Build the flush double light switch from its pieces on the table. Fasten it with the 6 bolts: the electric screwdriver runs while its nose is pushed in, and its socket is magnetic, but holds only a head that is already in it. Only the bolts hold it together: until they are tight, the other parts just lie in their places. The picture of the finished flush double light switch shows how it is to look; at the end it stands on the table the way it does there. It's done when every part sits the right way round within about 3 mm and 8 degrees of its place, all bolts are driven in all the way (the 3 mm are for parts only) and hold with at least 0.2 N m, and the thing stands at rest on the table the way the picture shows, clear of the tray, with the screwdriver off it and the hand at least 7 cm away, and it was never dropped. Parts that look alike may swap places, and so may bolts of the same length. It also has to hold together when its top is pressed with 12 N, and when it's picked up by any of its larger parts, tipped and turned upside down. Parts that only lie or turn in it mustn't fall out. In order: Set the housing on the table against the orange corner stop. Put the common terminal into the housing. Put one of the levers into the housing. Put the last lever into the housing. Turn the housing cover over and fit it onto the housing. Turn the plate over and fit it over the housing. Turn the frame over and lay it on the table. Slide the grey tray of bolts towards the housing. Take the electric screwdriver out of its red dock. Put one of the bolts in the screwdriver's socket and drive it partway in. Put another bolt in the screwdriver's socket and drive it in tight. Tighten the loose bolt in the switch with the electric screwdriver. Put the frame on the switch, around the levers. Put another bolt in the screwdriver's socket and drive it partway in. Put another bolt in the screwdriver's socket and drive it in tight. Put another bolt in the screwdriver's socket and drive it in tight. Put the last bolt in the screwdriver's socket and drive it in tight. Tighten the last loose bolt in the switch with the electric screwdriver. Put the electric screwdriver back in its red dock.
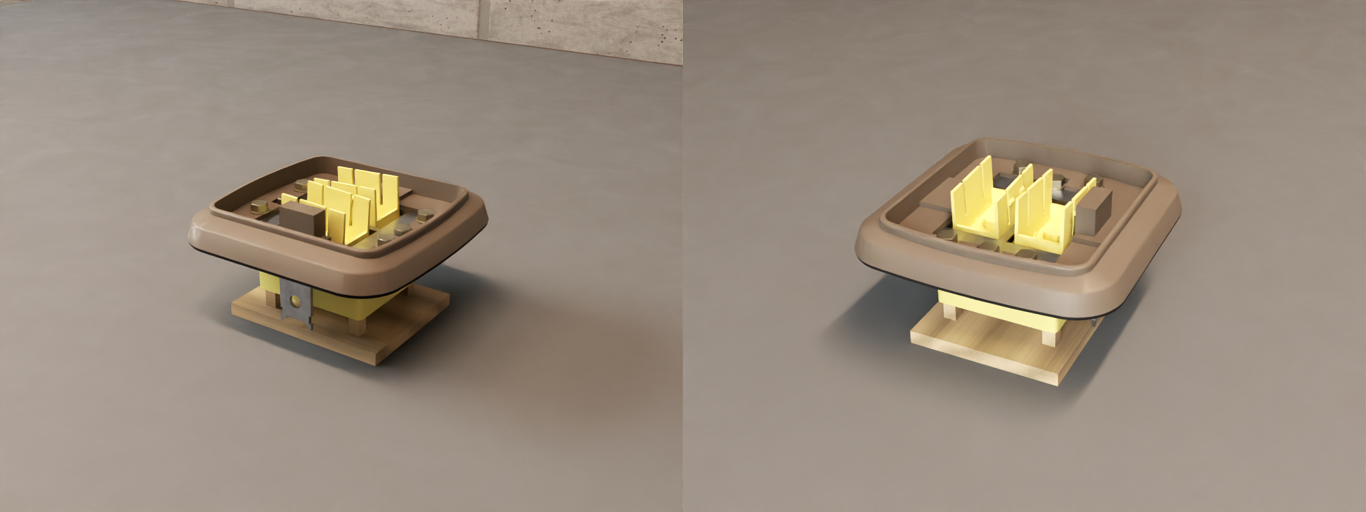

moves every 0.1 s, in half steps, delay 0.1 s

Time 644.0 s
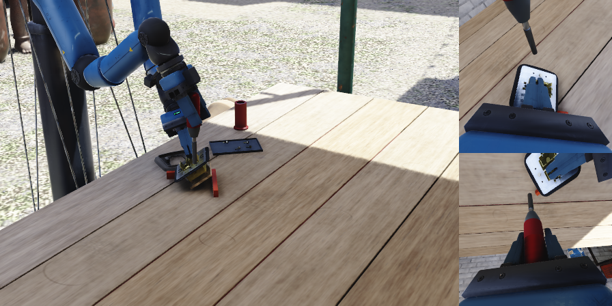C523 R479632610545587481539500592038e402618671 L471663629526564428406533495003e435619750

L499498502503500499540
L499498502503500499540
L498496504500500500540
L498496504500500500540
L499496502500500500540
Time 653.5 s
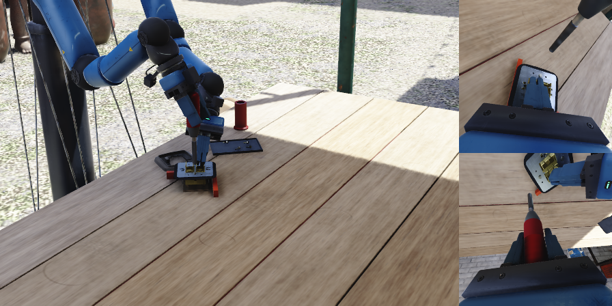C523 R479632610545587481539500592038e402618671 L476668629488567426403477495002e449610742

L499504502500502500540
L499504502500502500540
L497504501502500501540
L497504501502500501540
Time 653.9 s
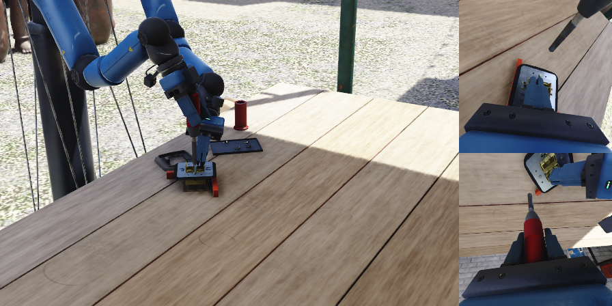C523 R479632610545587481539500592038e402618671 L476668629488566426403477495002e449610742

L497504501500500500540
L499502502500500500540
L498500504502500501540
L498500504502500501540
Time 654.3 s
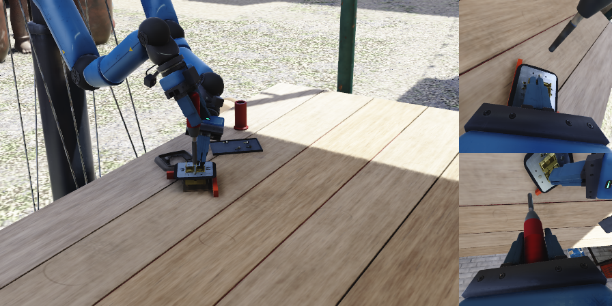C523 R479632610545587481539500592038e402618671 L476668629488567426403477495002e449610743

L498500504500500500540
L498500504500500500540
L499500502500500500540
L499500502502500501495
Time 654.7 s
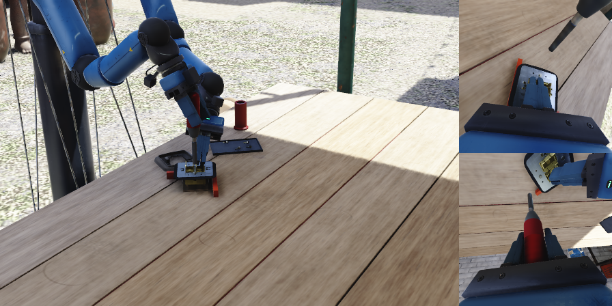C523 R479632610545587481539500592038e402618671 L476668629488566426403477495003e449610743

hold
L499502502
hold
hold
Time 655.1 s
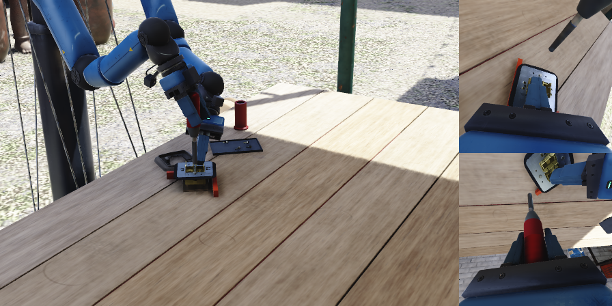C523 R479632610545587481539500592038e402618671 L476668629488567427403476495000e449610743

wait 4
L498500504
hold
L499498502
L499496502
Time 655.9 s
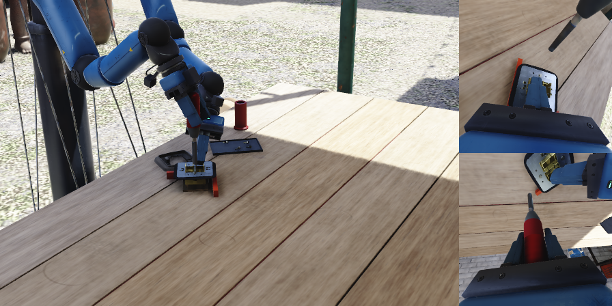C523 R479632610545587481539500592038e402618671 L476668629488567427403477495000e449610743

L499494502
hold
L500494500
hold
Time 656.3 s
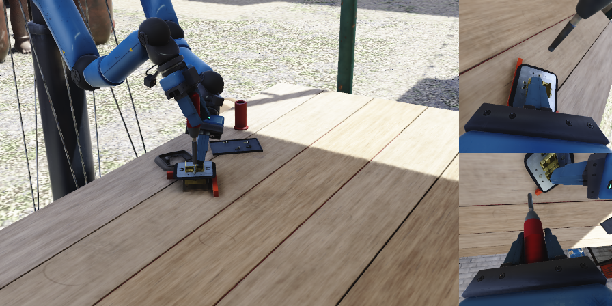C523 R479632610545587481539500592038e402618671 L476667629488567427403476495000e449611743

hold
hold
hold
hold
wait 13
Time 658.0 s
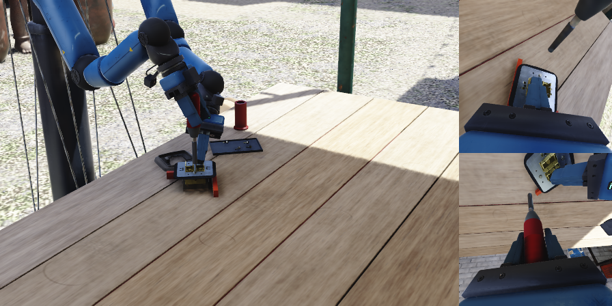C523 R479632610545587481539500592038e402618671 L476667629488567427403477495000e449610743

hold
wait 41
L499498502
hold
L499500502
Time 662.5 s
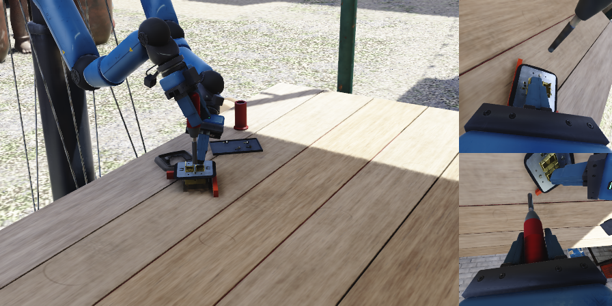C523 R479632610545587481539500592038e402618671 L476667629488567427403477495000e449610743

L499502502499500497500
L498500504499500493500
L497500503500500487500
L497500501500500480500
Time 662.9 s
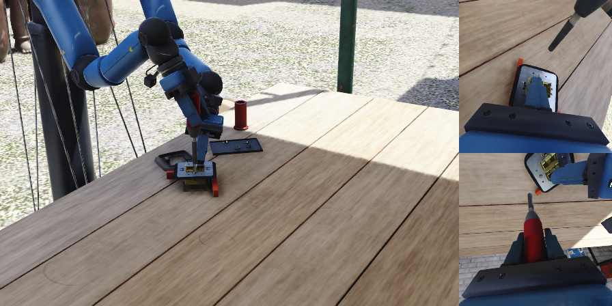C523 R479632610545587481539500592038e402618671 L476667629492567427402482495000e448612744

L497500501501500478500
L497500501500500480500
L498500499501500483500
L500498500501500489500
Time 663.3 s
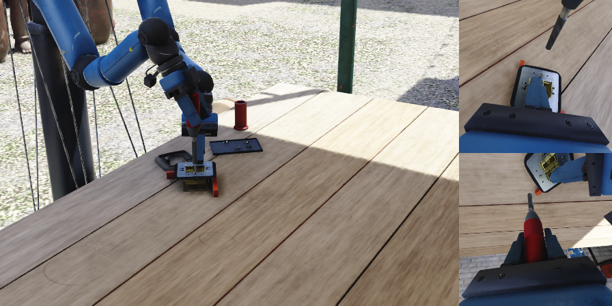C523 R479632610545587481539500592038e402618671 L476667630501568427400496495000e445614746

L498496499501500494500
L498494499
L498492499
hold
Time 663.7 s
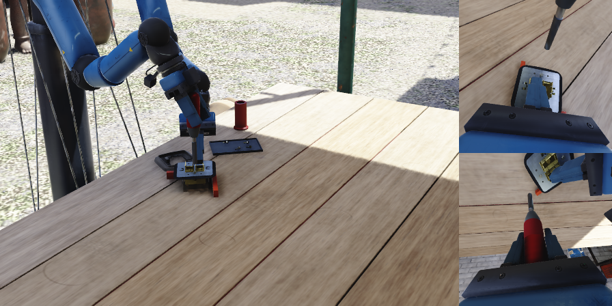C523 R479632610545587481539500592038e402618671 L476667629504569428400500495000e444614746

L502494501
hold
hold
hold
L497496501
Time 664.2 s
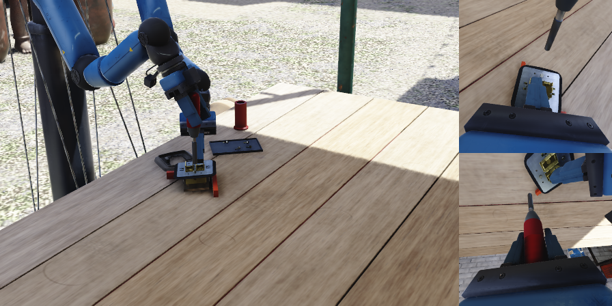C523 R479632610545587481539500592038e402618671 L476667629504569428400500495000e444614746

hold
hold
hold
hold
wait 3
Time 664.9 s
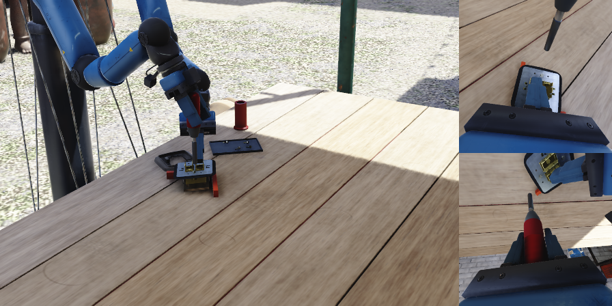C523 R479632610545587481539500592038e402618671 L476666629504569428400500495000e444614746

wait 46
L499498502498500499500
hold
L499498502496500500500
R498498504 L499498502
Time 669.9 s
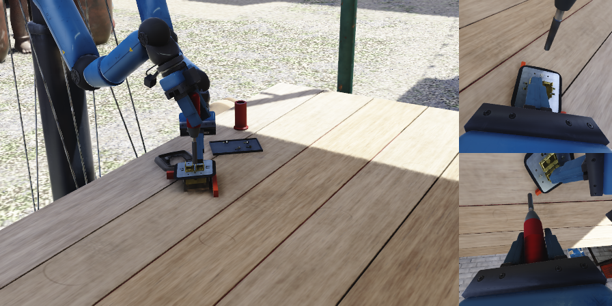C523 R479632610545587481539500592038e402618671 L476667629504568427400500495000e443615746

R498500508 L499500502496500500500
R497504516 L499500502494500499500
R496508522500502500500 L499500502494500499500
R496510527 L499502502496500500500
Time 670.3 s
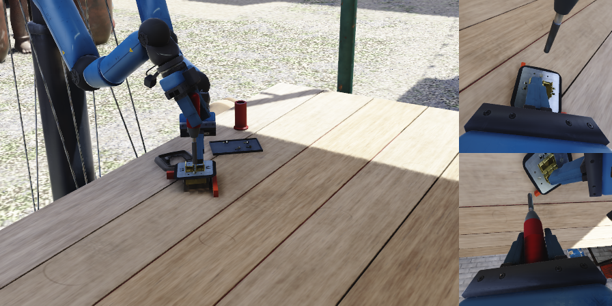C523 R479633613545587481539500592038e401619673 L476667629504565424400500495000e443616748

R495512531502502501500 L499502502496500500500
R496514529 L497502501496500500500
R495518524 L497502501496500500500
R498518514 L497502501496500500500
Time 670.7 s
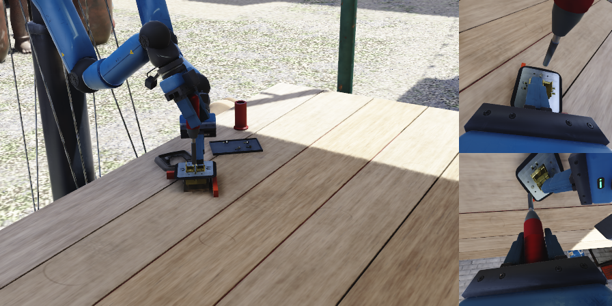C523 R478636618544587481541500591038e399621677 L476667630504563422400500495000e443616749

R499516506 L497504503
R499514502 L497504501497500501500
R498510499
R498504499
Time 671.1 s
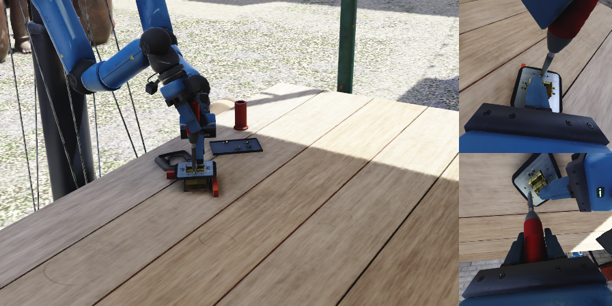C523 R478640620544587481541500591038e397623679 L476667630504560420400500494000e443617750

hold
hold
hold
hold
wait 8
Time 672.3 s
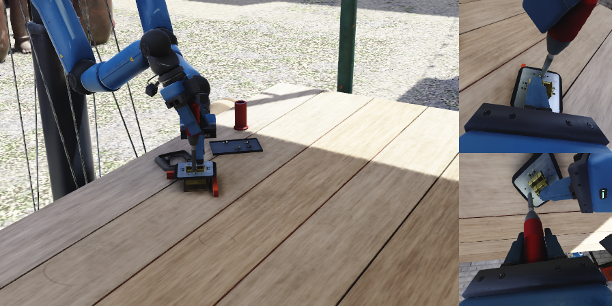C523 R478641620544587481541500591038e397623679 L476667630504560420400500494000e443617750

hold
hold
hold
hold
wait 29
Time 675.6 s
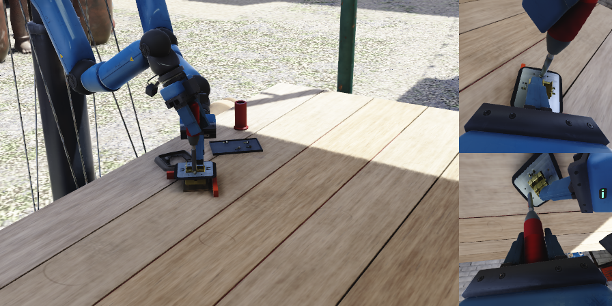C523 R478641620544587481541500591038e397623679 L476667630504560420400500494000e443617750

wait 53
R500498500
hold
R500500500
R500502500
R501504503
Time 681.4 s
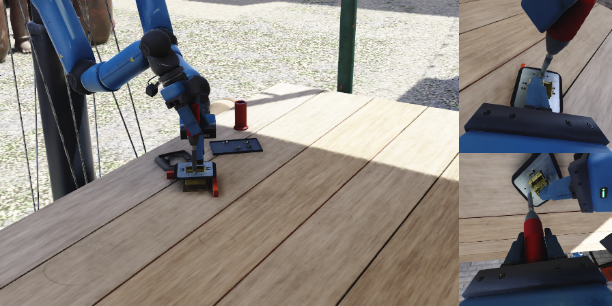C523 R478642620544587481541500591038e397623679 L476667630504560420400500494000e443617750

R501504503
R499504502
R499504502
R499508502
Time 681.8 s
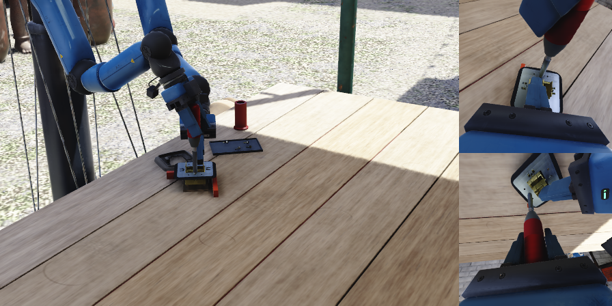C523 R478643620545587481541500591038e397623679 L476667630504560420400500494000e443617750

R498510499 L497502501
R500512500
R500512500
hold
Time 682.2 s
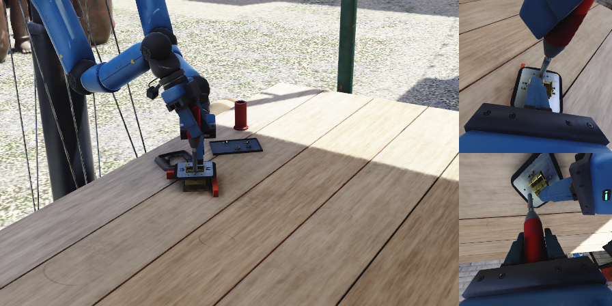C523 R478644620544587480541500591038e397623680 L476667630504560420400500494000e443617749

R500506500
hold
hold
R499506502
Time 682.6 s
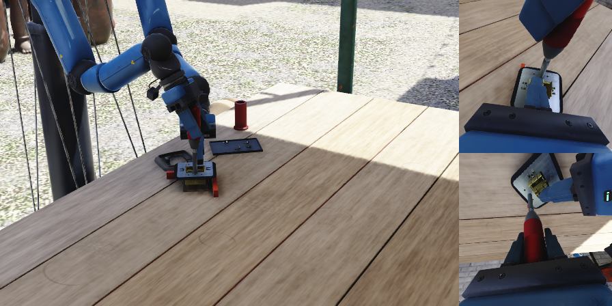C523 R478644620544588481541500591038e397623680 L476667630505560420400500494000e443617749

R499508502
R497508501
hold
R498508499
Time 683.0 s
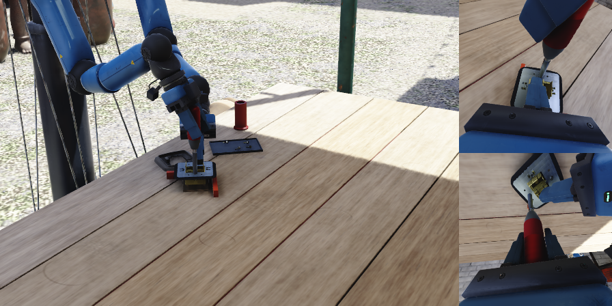C523 R478644620545587480540500591038e396624680 L476667630505560420400500494000e443617749

hold
R499508497
R499510497
hold
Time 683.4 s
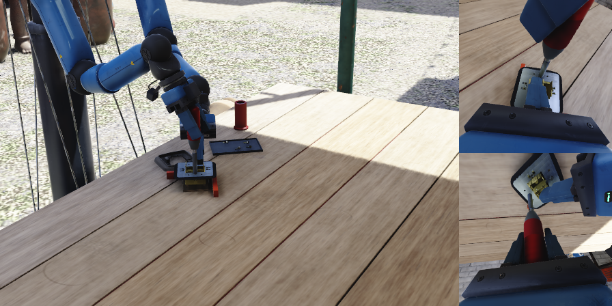C523 R478644620545587481540499591038e396624680 L476667630504560420400500494000e443617749

R498510499
hold
R500510500
hold
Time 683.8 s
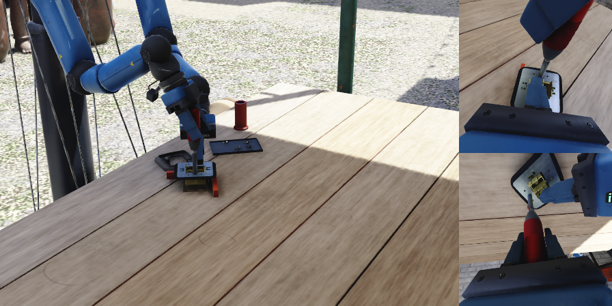C523 R478645620545587481541499591038e396624680 L476667630504560420400500494000e443617749

hold
hold
R500510500500502500500
hold
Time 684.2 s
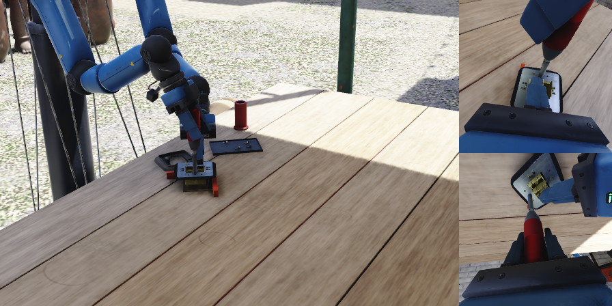C523 R478645620545587481540499591037e396624680 L476667630505560420400500494000e443617749

hold
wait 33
L497500503
L498498504
L497496505
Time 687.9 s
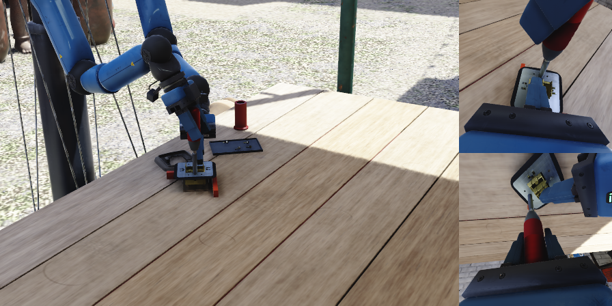C523 R478645620544588481541499591037e396624680 L476667630505560420400500494000e443617750

L497494507
L497492507
L499490506
L501488507
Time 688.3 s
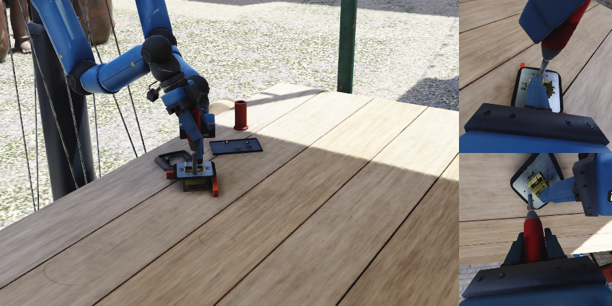C523 R478645620544588482541499591037e397623679 L475667630504560420400500494000e442618750

hold
L500486509
L499486511
L499484511
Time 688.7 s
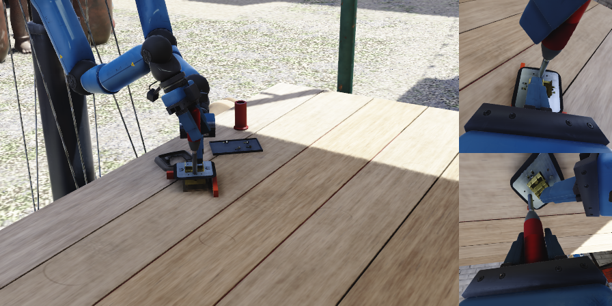C523 R478645620544588482541498591037e397623679 L475667630504561421400500494000e442618751

L499482511
L499482511
L499480513
L499476513
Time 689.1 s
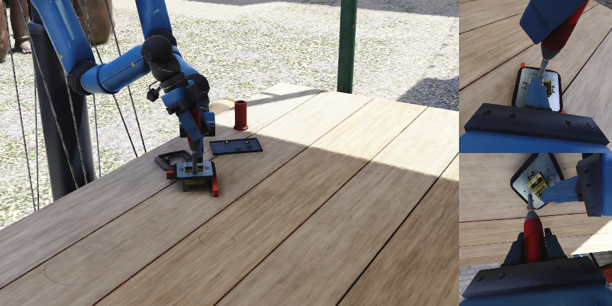C523 R478645620544588482541498591037e397623679 L475666631504561421400500494000e442619751

L499472511
R500506500 L500468509
R500504500 L502466510
R500502500 L502468510
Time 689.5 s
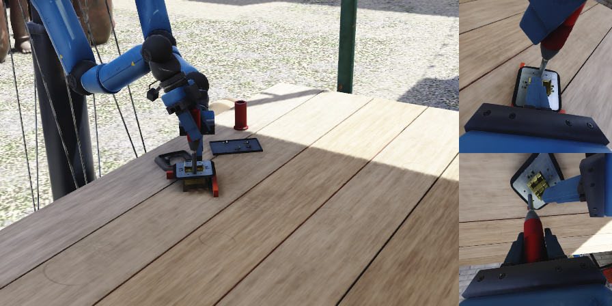C523 R478645620544588482541498591037e397623679 L475663631504560420400500494000e442620753

R500502500
R501504498
hold
hold
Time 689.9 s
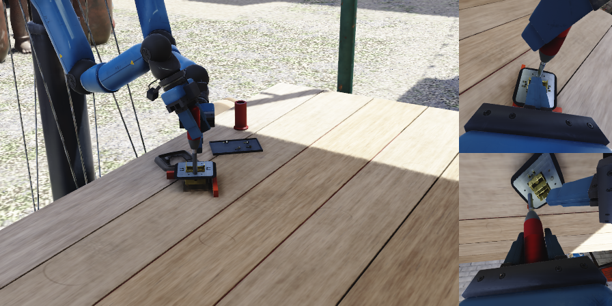C523 R478644620544588481541499591037e397623680 L475661633504560420400500494000e441620754

hold
hold
hold
hold
